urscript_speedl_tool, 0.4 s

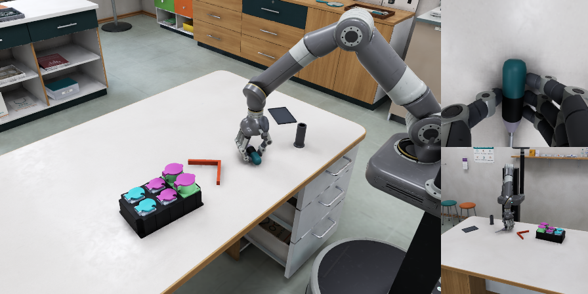R 141 885 1235, 1 100 -1, -97 0 -26, 30, tips 0 -29 176, 30 24 177, 0 24 178, -30 24 178. Base. Camera 915, 1 57 82, 100 -1 0

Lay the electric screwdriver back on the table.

speedl(in_tool([0.000, 0.000, 0.000, 0.00, 0.00, 0.00]), a=5)
rq_move(191)
set_thumb([0.000, -0.052, 0.014])
set_index([0.000, 0.030, 0.008])
set_middle([0.000, 0.035, 0.009])
set_ring([0.000, 0.035, 0.009])
set_base([0.000, 0.000, 0.000])
